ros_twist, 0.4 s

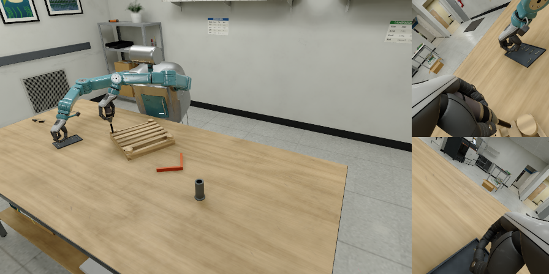R 774 -285 21, 11 15 -98, 99 -4 11, 0, tips 18 39 106, 19 52 108, 7 45 62. L 639 -14 168, -5 5 -100, -91 40 7, 25, tips 18 -26 124, 24 -66 124, 6 -66 123. Base. Camera 1680 975 761, -82 -31 -49, -34 94 -2

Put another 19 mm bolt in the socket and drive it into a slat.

right_twist: {linear: {x: -0.037, y: 0.012, z: 0.032}, angular: {x: -0.03, y: -0.11, z: 0.28}}
right_gripper: {position: 0.000}
right_thumb: {thumb_x: 0.000, thumb_y: 0.000, thumb_z: 0.000}
right_index: {index_x: 0.000, index_y: 0.000, index_z: 0.000}
right_middle: {middle_x: 0.000, middle_y: 0.000, middle_z: 0.000}
left_twist: {linear: {x: 0.000, y: 0.001, z: 0.076}, angular: {x: 0.00, y: 0.00, z: 0.00}}
left_gripper: {position: 0.010}
left_thumb: {thumb_x: 0.000, thumb_y: 0.000, thumb_z: 0.000}
left_index: {index_x: 0.000, index_y: 0.000, index_z: 0.000}
left_middle: {middle_x: 0.000, middle_y: 0.000, middle_z: 0.000}
cmd_vel: {linear: {x: 0.000, y: 0.000}, angular: {z: 0.000}}
